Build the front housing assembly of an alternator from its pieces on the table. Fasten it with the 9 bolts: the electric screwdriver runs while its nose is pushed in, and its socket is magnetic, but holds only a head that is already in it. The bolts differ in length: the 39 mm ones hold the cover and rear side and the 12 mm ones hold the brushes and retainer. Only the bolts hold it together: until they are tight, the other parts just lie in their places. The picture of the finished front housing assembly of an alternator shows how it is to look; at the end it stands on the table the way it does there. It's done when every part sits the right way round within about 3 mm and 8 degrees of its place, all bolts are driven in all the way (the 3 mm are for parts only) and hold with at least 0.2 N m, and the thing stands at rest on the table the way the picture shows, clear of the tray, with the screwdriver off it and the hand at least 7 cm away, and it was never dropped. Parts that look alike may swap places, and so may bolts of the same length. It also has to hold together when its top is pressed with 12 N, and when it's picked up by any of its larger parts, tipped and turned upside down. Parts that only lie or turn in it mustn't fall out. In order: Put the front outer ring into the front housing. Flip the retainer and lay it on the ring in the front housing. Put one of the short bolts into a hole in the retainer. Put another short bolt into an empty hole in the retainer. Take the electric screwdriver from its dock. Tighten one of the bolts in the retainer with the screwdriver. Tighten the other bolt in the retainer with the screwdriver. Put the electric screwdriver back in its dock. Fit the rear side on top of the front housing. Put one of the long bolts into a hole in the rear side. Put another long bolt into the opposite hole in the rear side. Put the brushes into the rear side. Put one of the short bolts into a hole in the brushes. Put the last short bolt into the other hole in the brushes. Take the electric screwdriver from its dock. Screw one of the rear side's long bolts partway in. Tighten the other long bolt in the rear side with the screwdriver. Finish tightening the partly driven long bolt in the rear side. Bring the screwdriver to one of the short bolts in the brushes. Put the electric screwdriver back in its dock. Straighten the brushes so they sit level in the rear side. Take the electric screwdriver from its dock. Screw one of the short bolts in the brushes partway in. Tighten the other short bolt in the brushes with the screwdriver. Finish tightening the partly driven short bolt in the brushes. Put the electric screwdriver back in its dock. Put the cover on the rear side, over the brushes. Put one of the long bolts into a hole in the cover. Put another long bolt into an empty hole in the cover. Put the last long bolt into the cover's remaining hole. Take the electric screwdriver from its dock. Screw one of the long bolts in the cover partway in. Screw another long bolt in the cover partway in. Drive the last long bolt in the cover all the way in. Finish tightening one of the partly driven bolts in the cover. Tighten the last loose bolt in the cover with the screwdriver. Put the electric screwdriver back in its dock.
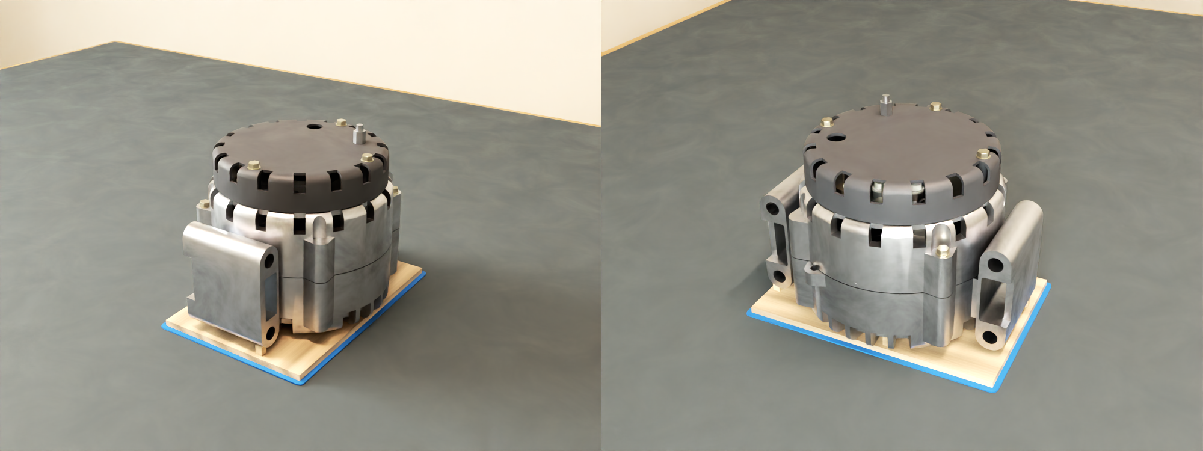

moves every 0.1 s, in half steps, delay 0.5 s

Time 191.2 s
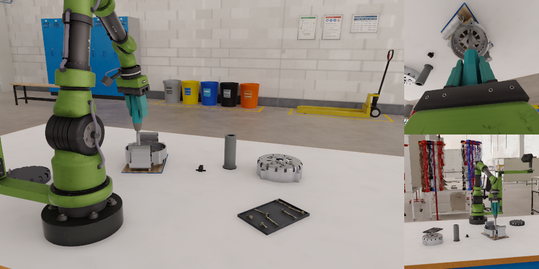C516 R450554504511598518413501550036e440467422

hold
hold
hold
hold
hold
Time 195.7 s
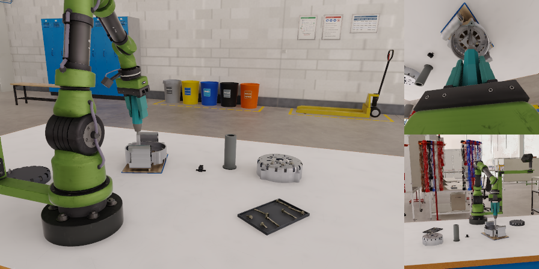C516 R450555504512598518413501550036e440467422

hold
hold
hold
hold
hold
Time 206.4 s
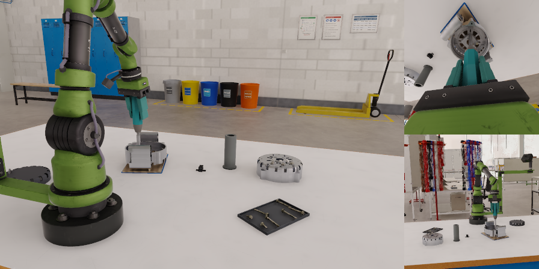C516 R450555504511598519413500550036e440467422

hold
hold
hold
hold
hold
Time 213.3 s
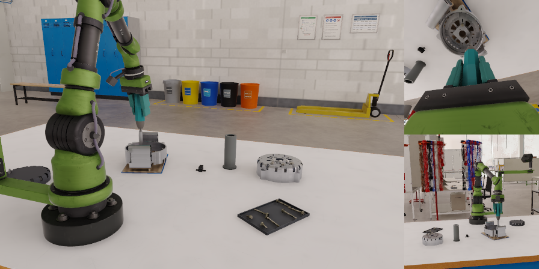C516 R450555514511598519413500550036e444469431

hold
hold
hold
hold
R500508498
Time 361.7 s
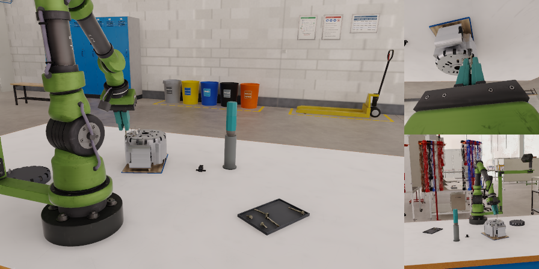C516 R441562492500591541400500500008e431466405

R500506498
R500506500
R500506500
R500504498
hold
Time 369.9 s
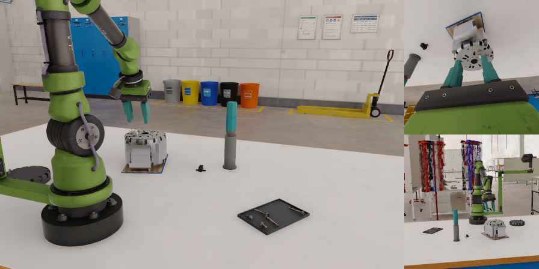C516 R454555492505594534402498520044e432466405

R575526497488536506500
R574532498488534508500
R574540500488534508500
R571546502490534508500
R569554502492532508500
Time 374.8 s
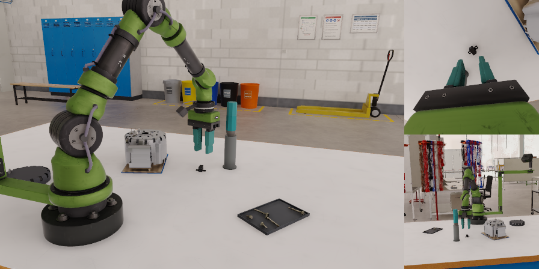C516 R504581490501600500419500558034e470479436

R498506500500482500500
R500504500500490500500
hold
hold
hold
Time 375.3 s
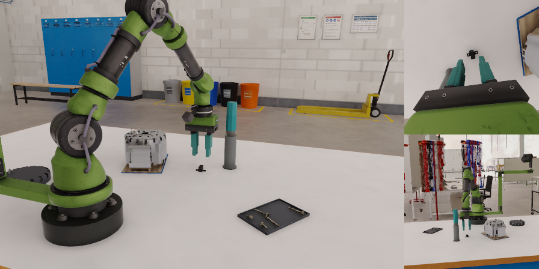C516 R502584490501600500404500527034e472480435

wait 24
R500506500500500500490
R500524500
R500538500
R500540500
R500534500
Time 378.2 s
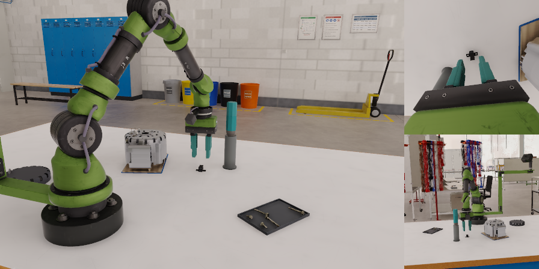C516 R502585490501600500402500518034e472480435

R498524500
R498514500
R500510500
R500506500
hold
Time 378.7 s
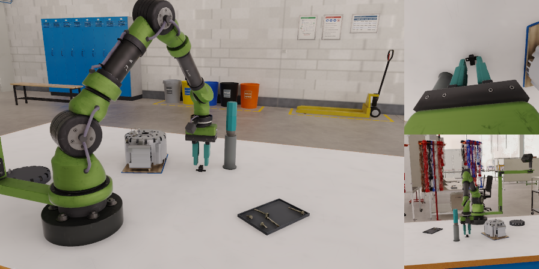C516 R502592490500600500402500518024e475483438

R500500500
R500500500500500500476
hold
hold
hold
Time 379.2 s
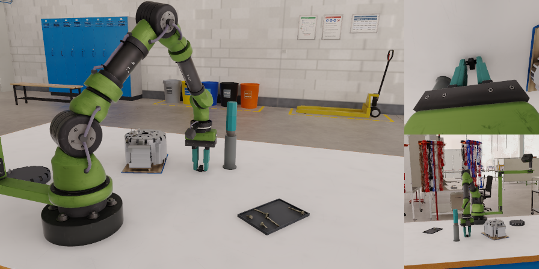C516 R502596490500600500402500518024e476484440

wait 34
R500498500
R498480500
R496458499500504500500
R491442502500510500500
R486432507500516502500
R475420511500524502500
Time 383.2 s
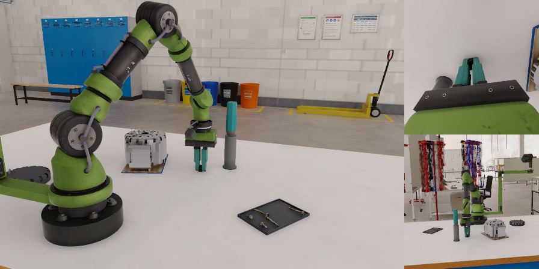C516 R502596490500600500402500518012e476484440

R467414511500530500500
R462418514500534500500
R459428517500536500500
R459438519500538500500
R459446517500538502500
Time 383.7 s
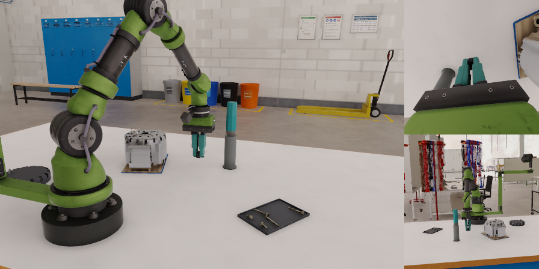C516 R500582491500600501404500527012e471479436

R461456518500538502500
R459464517500536500500
R459468517500536500500
R461474518500538500500
R461482518500538500500
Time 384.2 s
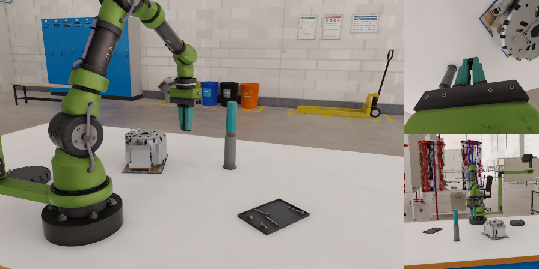C516 R489562495501600501418500558012e458472431

R459488517500536500500
R460494515500536502500
R460500515500536502500
R460512515500538500500
R462522516500538500500
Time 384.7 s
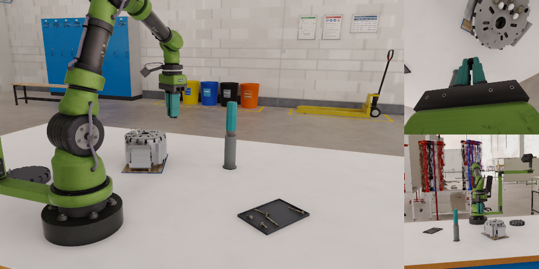C516 R478553500501600501444500583012e452470430

R463534516500536500500
R466542515502532500500
R473540510502524500500
R482530508500518500500e507506514
R489516504500510500500
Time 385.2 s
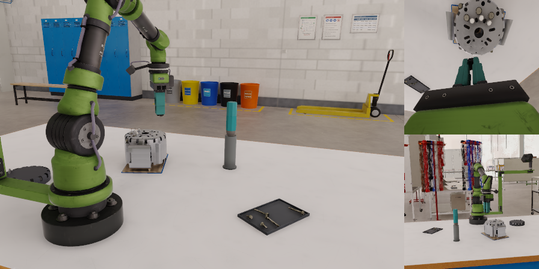C516 R467553504501600500476500597012e449471432

hold
R500500500
hold
hold
hold
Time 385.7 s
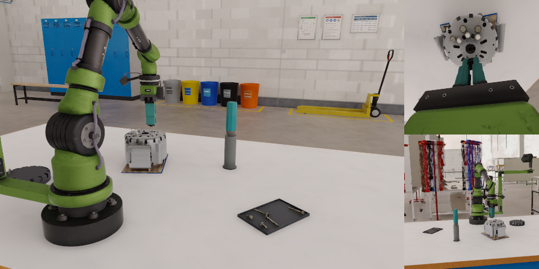C516 R459562507501600500500500600012e449472437

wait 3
R500504500
R500514500
R500522500
R500520500
R500514500
R500508502
R500506502
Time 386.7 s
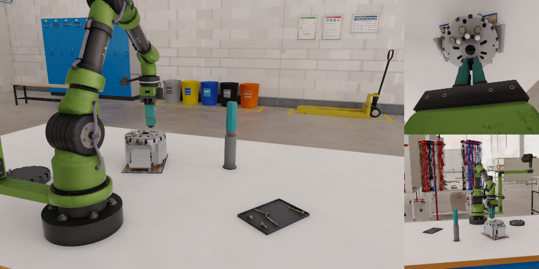C516 R459563507501600501500499600012e449472437

R500506500
R500506498
R500506500
R500504500
hold
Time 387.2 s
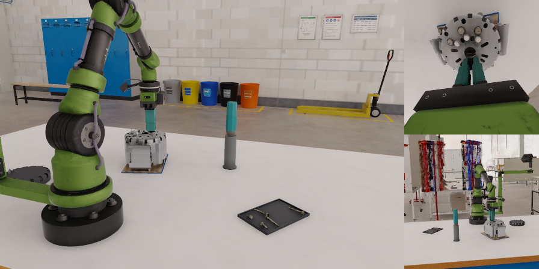C516 R459567507501600500500500600012e450473439

hold
hold
hold
R500504500500500500515
R500504500500500500511
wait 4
R500498500
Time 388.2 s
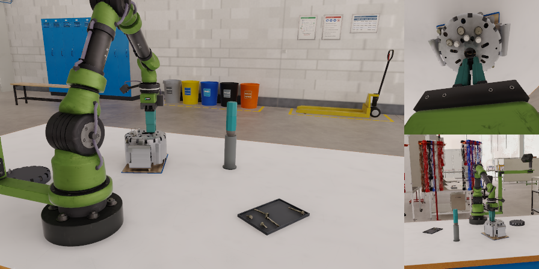C516 R459568507501600500500500600012e450474439

R500486500
R500472500500500500512
R502460500
R502456500
R506460499
R511466498
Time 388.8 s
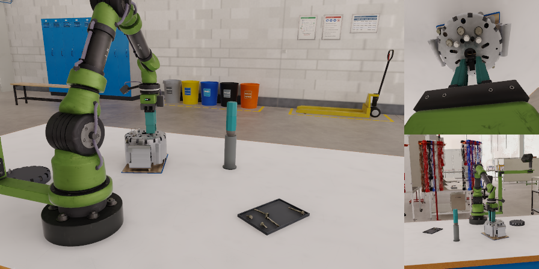C516 R459569507501600500500500600023e451474439

R508480500
hold
hold
R500500500
hold
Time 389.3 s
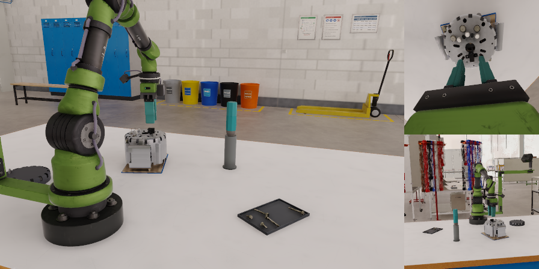C516 R460559507501600500500500600035e449472436

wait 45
R503496497500500500503
R509482486499504504500
R518464473498510508500
R530446460497514512500
R538434449496518516503
R543436438496522519495
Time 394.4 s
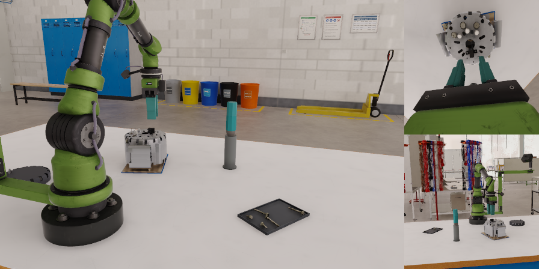C516 R461556507501600500500500600035e449472435

R547446431497524522500
R552462426499526524500
R557476421498526526505
R560486417501526525500
R562494418501528525500
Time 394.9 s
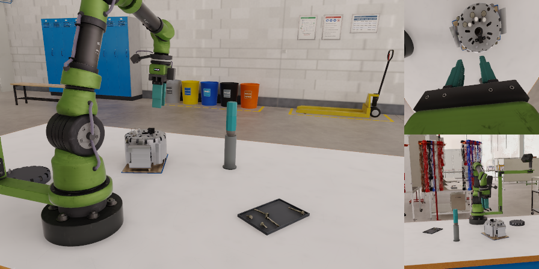C516 R468544497490600499512502599038e448469427

R561502420502528525500
R559508421504526526500
R557516421507526524500
R557524423507524522500
R556532427508524520500
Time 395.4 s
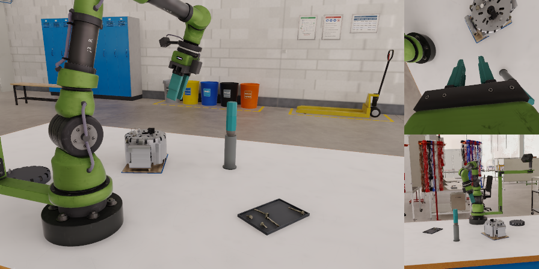C516 R483536475468595504535508593033e448467419

R555538430510524521500
R554544432510522519500
R556550435511522517500e573532502
R554556436512520517500e577542512
R551560438513520515500e580550516
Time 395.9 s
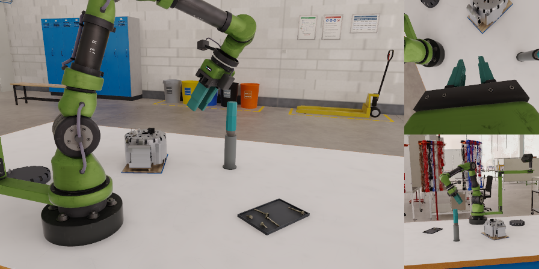C516 R499540454450584520554513583033e457469417

R549564439511518513500e581560514
R548570443512516511500e582570509
R545576447512516511500e583580505
R540580450510516509500e578588501
R535582457511514507500e567588493
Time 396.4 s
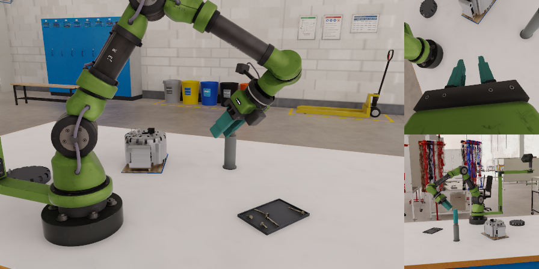C516 R514553436442571540568515572033e476477418

R527578463509512506500e556584488
R521562472507508506500
R515542481505506503500
R508522492
hold
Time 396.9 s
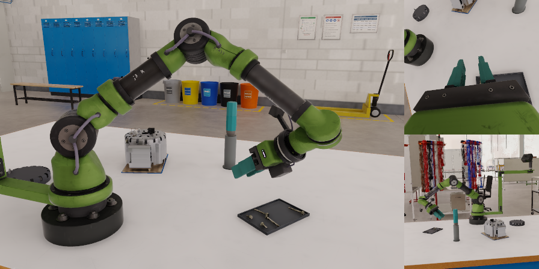C516 R526573421443559556577516562033e498497419

hold
hold
R500500500
hold
hold
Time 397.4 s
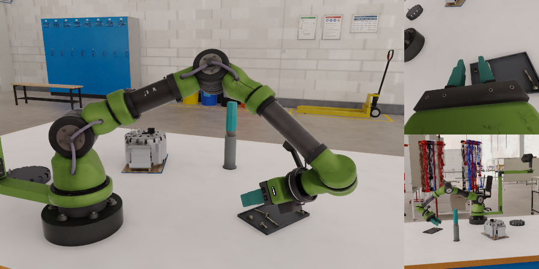C516 R531585415444554563580515558033e508512414

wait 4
R500504500500502500482
R500520498500504500500
R500534500500506500500
R498534500
R498526500500502500500
R500516500
R500510502
hold
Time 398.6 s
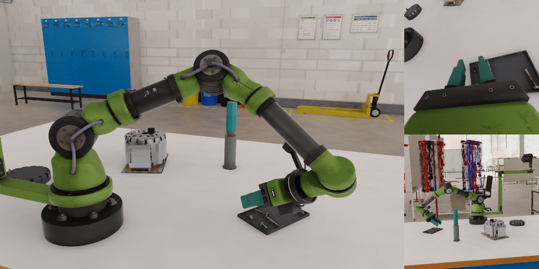C516 R531587415445554564581515557033e508513415

hold
R500502500500500500486
hold
hold
hold
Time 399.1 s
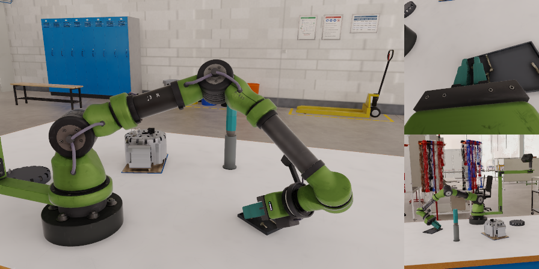C516 R530593415446554565582515555014e510517415

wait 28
R500496502
R499478504498500500500e493486511
R500456510496498501500
R495442521491496504500
R492434535486492509500
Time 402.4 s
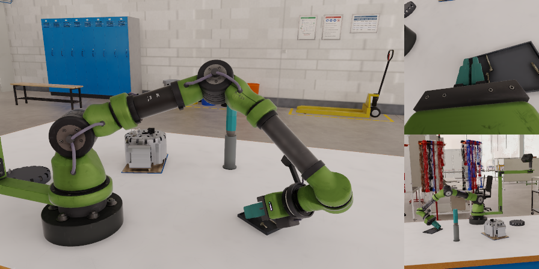C516 R531593415446554565582515555008e510518415

R492426545478490514500
R490420553476490515500
R487422557474490515500
R484428560470490514500e462452516
R483434564468490513500e464454506
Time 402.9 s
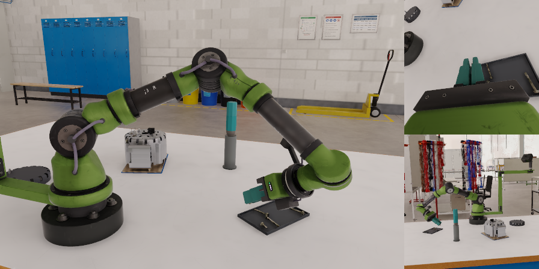C516 R530583419444556561581520556008e507512419

R482438568467490511500e467464509
R480446569466492507500e470472516
R476452568464492504500e472476516
R470458569465492500500
R468462569466492498500e471484526
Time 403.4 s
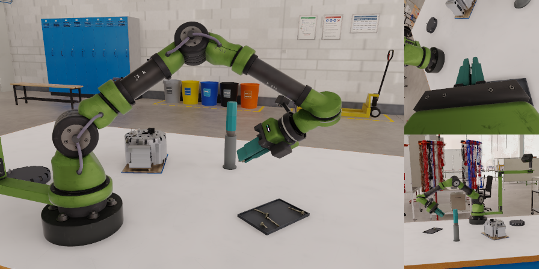C516 R526563434432561540571544555008e497498427

R466466566464494494500
R467468564465494492500e475490527
R464472566468496489500e476494525
R462476567469496485500
R458482566470496481500
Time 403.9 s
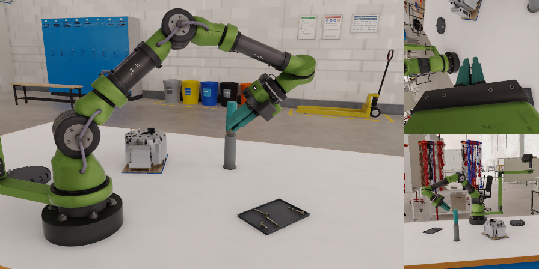C516 R520549453427568512566563542008e488490432

R456486566470498479500
R452488567473500475500
R446492566477500474500
R439498562480500471500
R435504561482500469500
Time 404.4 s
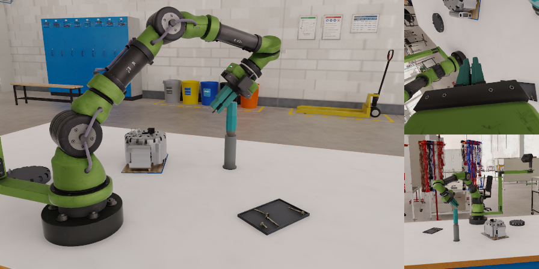C516 R510541471436575486571566524008e481488440

R430510562485502466500
R428516562488504464500
R425524559493504466500e434496520
R426536555497506467500
R430548548501506469500
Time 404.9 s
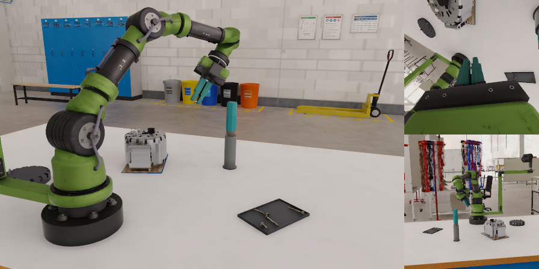C516 R495539488456584467586550511008e467487452

R433558542504506472500
R436562539506506475500
R443558532505506477500
R458546521506506485500
R477532511504504491500
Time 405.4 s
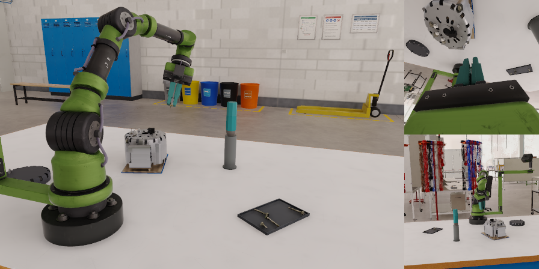C516 R475546504483591462598521505008e448486459

R491518504
hold
hold
hold
hold
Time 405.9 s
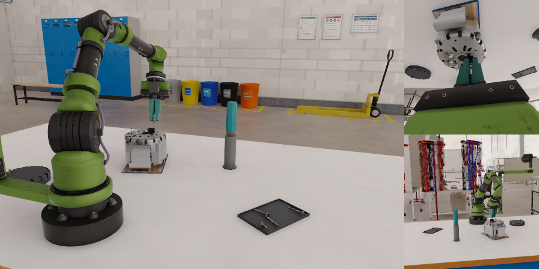C516 R461561513499594466600501500008e434488462

hold
R498500500
R498510500
R498520498
R498518498
R498510500
R500506500
R500506500
R500506500
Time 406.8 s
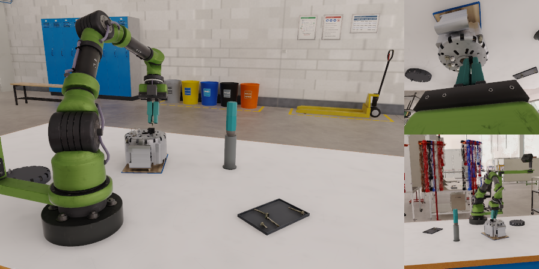C516 R460563513500594466600500500008e433488462

R498506500
R500506500
R500506500
hold
hold
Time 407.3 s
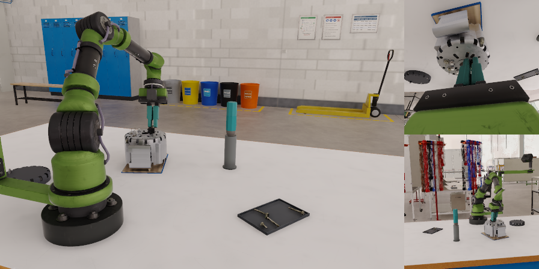C516 R460566512500594466600500500008e432489463

hold
hold
hold
hold
R498500502
